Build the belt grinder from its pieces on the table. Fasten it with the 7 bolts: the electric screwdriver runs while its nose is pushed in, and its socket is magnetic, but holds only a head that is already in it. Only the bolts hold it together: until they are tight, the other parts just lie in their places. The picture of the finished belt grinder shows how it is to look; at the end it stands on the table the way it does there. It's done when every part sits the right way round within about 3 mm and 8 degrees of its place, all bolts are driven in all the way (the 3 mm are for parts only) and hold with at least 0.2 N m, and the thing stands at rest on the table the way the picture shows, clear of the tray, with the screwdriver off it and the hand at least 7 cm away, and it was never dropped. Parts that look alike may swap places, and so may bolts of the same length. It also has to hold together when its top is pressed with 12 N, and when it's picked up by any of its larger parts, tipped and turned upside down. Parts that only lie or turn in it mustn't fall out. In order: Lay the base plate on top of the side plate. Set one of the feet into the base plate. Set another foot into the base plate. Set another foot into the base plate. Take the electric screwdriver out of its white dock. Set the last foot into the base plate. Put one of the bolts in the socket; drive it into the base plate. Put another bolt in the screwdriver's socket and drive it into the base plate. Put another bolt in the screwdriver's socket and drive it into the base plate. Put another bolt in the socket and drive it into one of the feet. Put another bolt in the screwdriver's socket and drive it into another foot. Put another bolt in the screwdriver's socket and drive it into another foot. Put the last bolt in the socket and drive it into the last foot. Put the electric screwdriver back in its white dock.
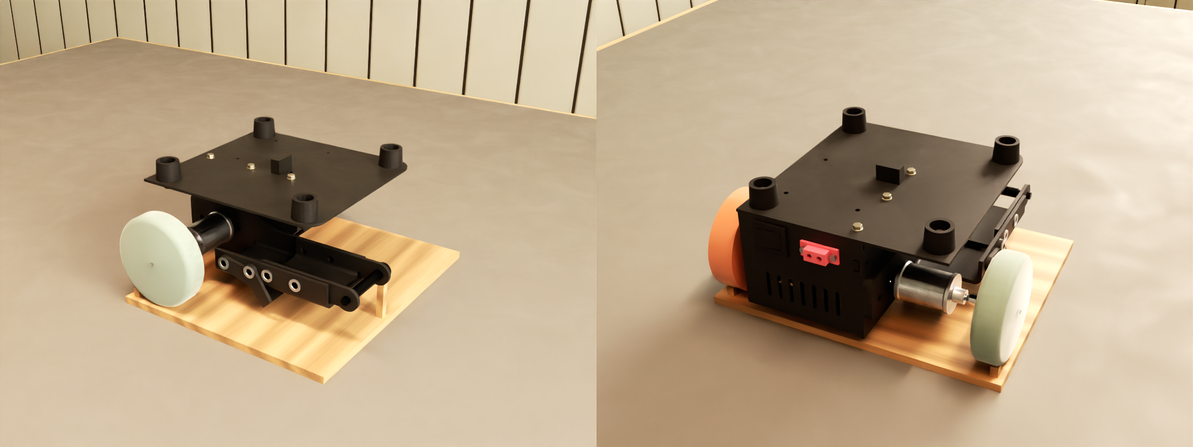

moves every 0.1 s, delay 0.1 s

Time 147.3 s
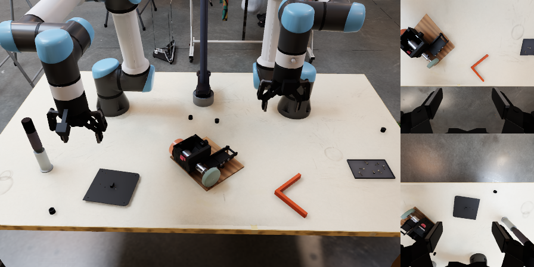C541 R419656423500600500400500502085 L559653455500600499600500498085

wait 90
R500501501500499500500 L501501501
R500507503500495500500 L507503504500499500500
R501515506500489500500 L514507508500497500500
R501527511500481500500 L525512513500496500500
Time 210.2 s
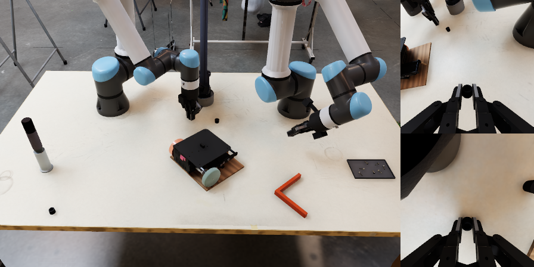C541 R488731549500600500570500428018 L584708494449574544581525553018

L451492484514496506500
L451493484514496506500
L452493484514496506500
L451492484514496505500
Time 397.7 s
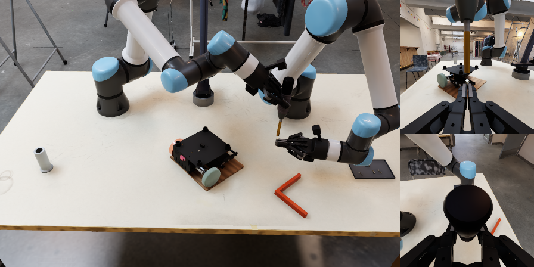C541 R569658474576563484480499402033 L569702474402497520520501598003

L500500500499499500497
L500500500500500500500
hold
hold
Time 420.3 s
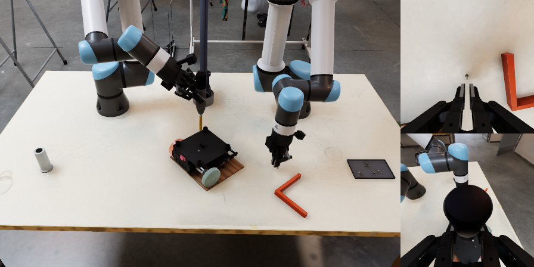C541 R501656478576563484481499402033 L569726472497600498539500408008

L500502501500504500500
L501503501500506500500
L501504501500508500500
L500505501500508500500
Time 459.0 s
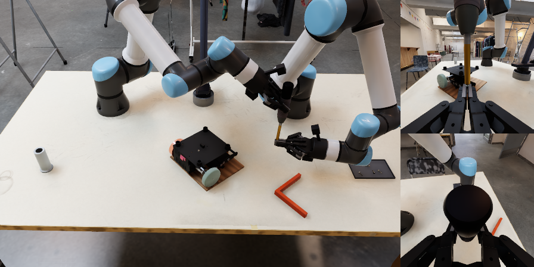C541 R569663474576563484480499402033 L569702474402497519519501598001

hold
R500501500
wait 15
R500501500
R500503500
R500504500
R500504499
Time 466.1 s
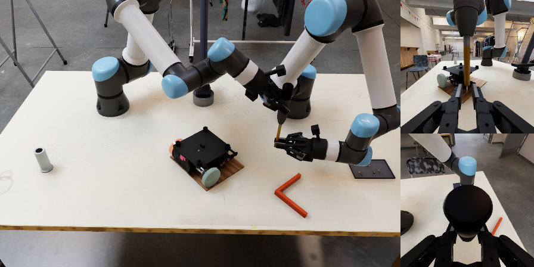C541 R569663474576563484480499402033 L569702474402497519519501598006

hold
hold
R500498500 L501500500
R500496500 L504500499
R498494501 L509500498
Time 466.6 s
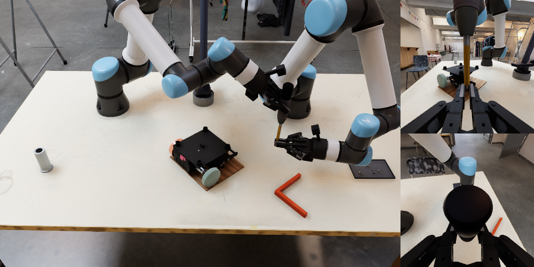C541 R569663474576563484480499402033 L569702474402497519519501598008

R493490501 L516500497
R486487501 L522500496500500499500
R476487502 L527501496498500496500
R467487502 L531503496495500493500
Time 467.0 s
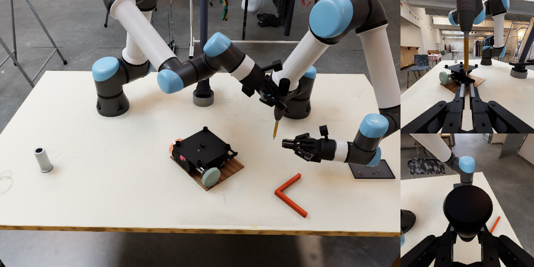C541 R564659474576563484480499402033 L577703472402498519519501598008

R461490502 L535505496491501488500
R459493503 L537508497489501483500
R458496502 L537508498488502481500
R457499502 L538508498488502480500
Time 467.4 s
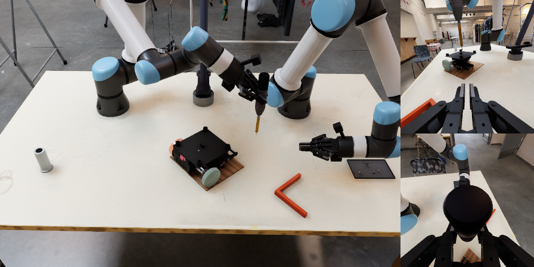C541 R547655475577562484480499402033 L593705471404520518520510597008

R457500502 L538508498488503480500
R457500503 L539508498488504480500
R458503503 L539509497488505480500
R460508503 L539509496488505479500
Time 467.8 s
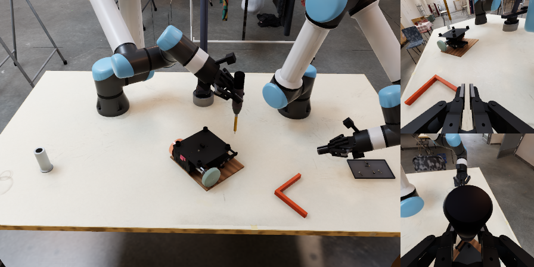C541 R528655477577562484480499402033 L610709470414549516529520594008

R462514502 L539508496488505479500
R464518502 L539508497489506479500
R470519502 L540508497490507479500
R477517502 L540508496490507479500
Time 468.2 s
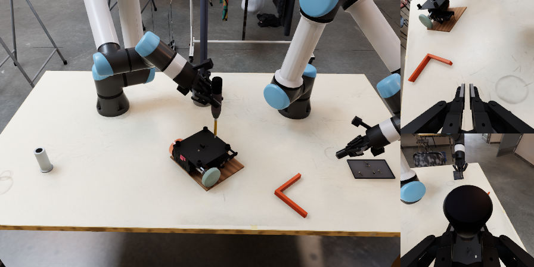C541 R512661478577562484480499402033 L627712469434574511543525587008

R486513501 L540508497490507479500
R494508500 L540508497491507478500
R499506499 L539507497492508478500
R500506499 L539507498493508478500
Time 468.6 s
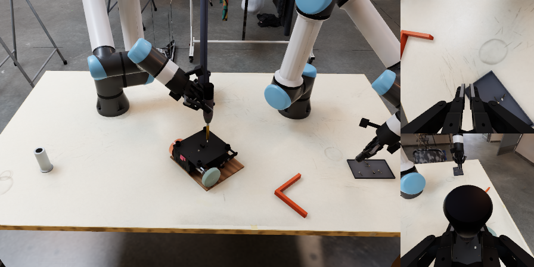C541 R507667478576563484481499402033 L645716467461592505559521578008

R500504500 L540508497493508478500
R499502500 L539508497494508479500
L534508497495507481500
R500500500 L527509498496506484500
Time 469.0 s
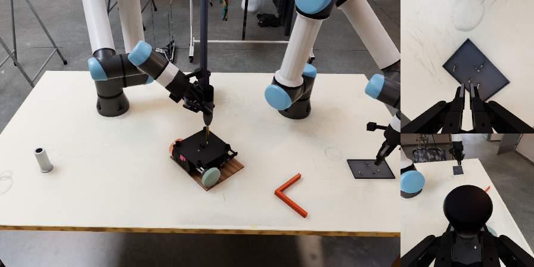C541 R507668478576563484481499402033 L662719466490599499572508569008

L516511499498504490500
L507512499499502495500
L502510499
L500507500
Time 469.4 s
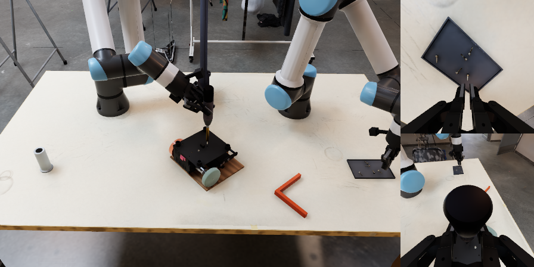C541 R507669478576563484481499402033 L668724466502600497575501566008

L499504500500500499500
L499501500
hold
hold
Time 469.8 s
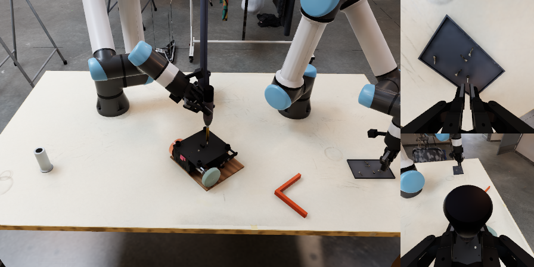C541 R507669478576563484481499402033 L668725466502600497576500566008

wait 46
L500501500500501500500
R500502500 L501503500500502500500
R500504500 L501506500500503500500
R500505500 L500508500500503500500
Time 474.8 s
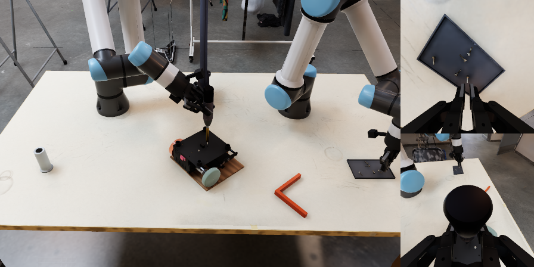C541 R507669478576563484481499402033 L669726466502600497577500564008

R500504500 L500509500500503500500
R500503500 L500507500
L500505500
R500501500 L500504500
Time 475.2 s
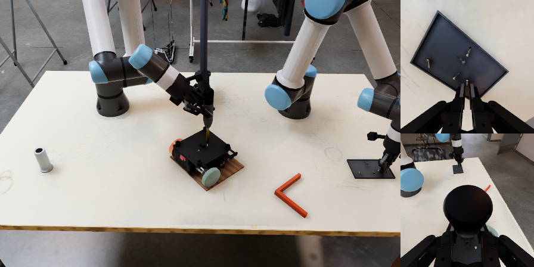C541 R507671478576563484481499402033 L669729465502600497579500561008

L500504500
R499501501 L500503500
R499501501
L500501500
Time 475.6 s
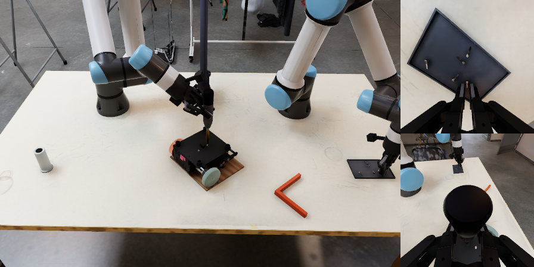C541 R507672478576563484481499402033 L669730465502600497579500561008

hold
R500499500 L500501500500500500495
hold
hold
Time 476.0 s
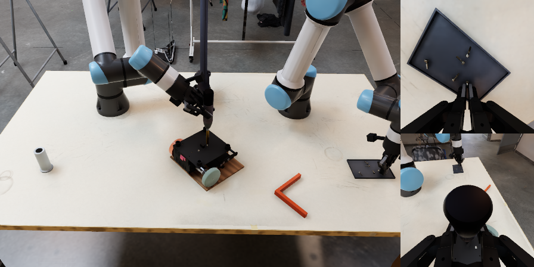C541 R507672478576563484481499402033 L669730465502600497579500561002

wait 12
R500500500
R500502500
R500503500
R500503500
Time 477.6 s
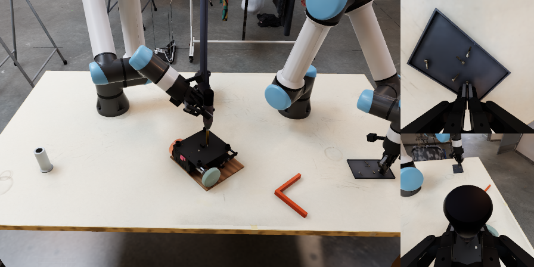C541 R507673478576563484481499402033 L669730465502600497579500561002

R500502500
R500502500
R500502500
R500502500
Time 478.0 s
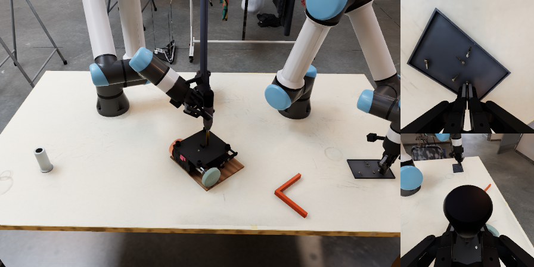C541 R507674478576563484481499402033 L669730465502600497579500561002

R500503500
hold
hold
R500503500
